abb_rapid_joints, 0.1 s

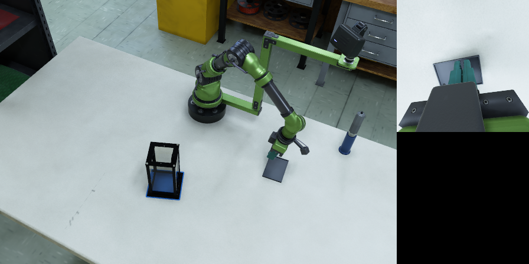R joints -54 35 21 101 -39 72 151, 147 357 55, 1 -24 -97, -100 -7 1, 6. Camera 1149 536 1326, -58 -29 -76, -46 89 1
MoveAbsJ [-54.1,34.7,21.4,100.8,-39.0,72.1,150.8], vmax, fine, tool0;
g_MoveTo 6.1;

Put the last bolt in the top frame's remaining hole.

MoveAbsJ [-48.0,28.0,21.8,103.5,-32.5,73.9,149.3], vmax, fine, tool0;
g_MoveTo 4.2;
